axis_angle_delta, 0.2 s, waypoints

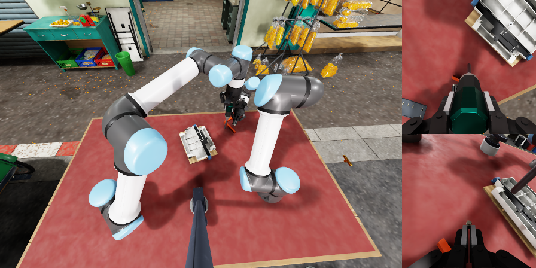R 503 -288 102, -76 40 -52, 23 90 36, 2. L 441 -199 318, -3 1 -100, 50 87 -1, 33. Camera -89 -5 852, 56 -4 -83, -6 -100 0

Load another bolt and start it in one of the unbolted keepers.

right position: -0.2 1.8 0.0; rotation: -0.50 0.70 -0.50 8.9; gripper: 0.0
left position: 0.0 0.0 0.1; rotation: -0.07 -1.00 0.06 0.2; gripper: 0.0
